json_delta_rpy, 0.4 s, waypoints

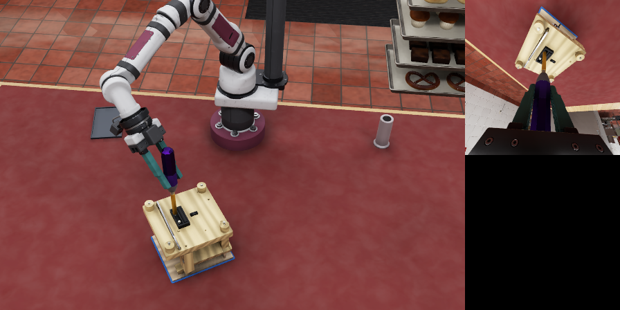R 453 -97 255, 29 50 -82, -86 50 0, 29. Camera 1340 169 1224, -71 -10 -70, -13 99 -1

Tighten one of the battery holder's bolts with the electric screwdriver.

{"arm": {"position": {"x": 0.1, "y": -0.1, "z": -6.2}, "rotation": {"roll": -0.2, "pitch": 0.2, "yaw": 0.8}, "grip": 0.00}}
